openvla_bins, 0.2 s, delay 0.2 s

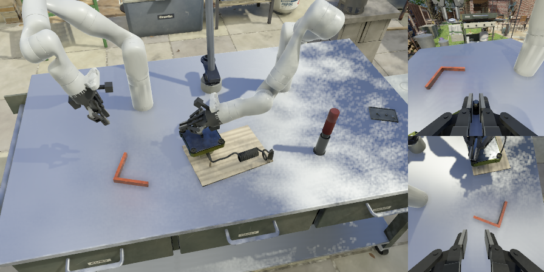R -343 -69 1172, 34 57 75, 20 73 -65, 31. L -69 -39 1301, -88 27 38, 7 -72 69, 11. Camera 1064, 0 -67 -74

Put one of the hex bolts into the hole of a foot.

128 128 128 128 128 128 93 129 129 128 128 128 128 17
